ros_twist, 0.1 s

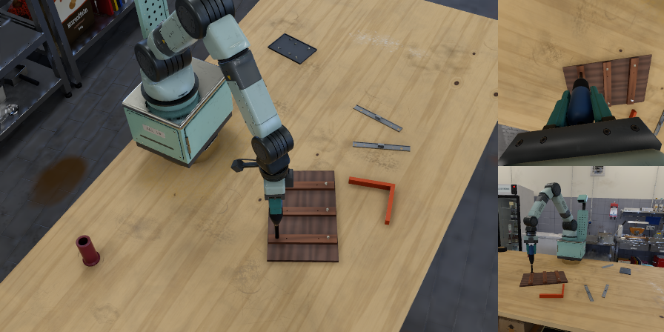R 424 -193 182, 0 0 -100, -50 86 0, 36. Camera 917 -1001 1465, -37 53 -77, 86 51 -6

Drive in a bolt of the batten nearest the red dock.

twist: {linear: {x: -0.005, y: -0.002, z: -0.005}, angular: {x: 0.00, y: 0.00, z: 0.00}}
gripper: {position: 0.026}
